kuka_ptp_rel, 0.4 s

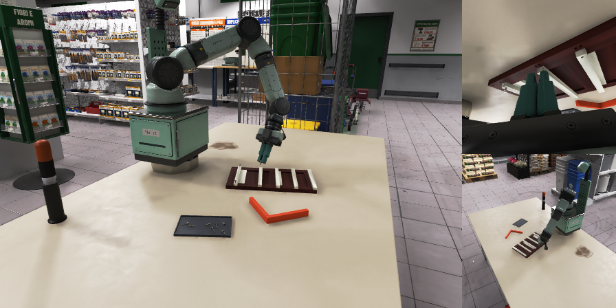R joints -52 62 -24 107 -1 38 133, 349 96 48, -12 -52 -85, 99 -14 -5, 6. Camera 700 -980 450, -39 86 -32, 91 41 0

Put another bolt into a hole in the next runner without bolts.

PTP_REL {A1 -0.20, A2 0.46, A3 0.02, A4 -0.23, A5 -0.06, A6 -0.02, A7 0.04}
GRIP(0.0)
